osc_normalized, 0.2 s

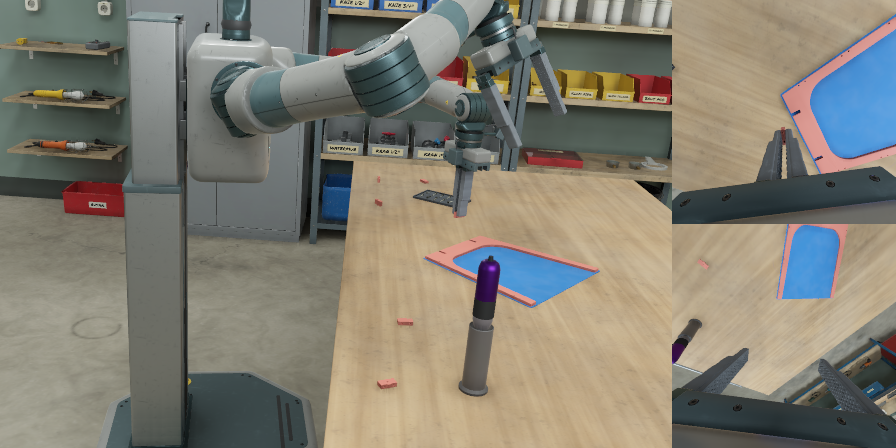R 595 -400 389, 48 -14 -87, 78 53 34, 128. L 615 35 82, -1 0 -100, 34 -94 -1, 7. Base. Camera 55 -1655 632, 14 93 -33, 99 -13 6

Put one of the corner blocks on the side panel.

[0.000, 0.000, 0.000, 0.000, 0.000, 0.000, -1.00, 0.093, -0.270, 0.013, -0.001, 0.001, -0.459, 1.00, 0.000, 0.000, 0.000]
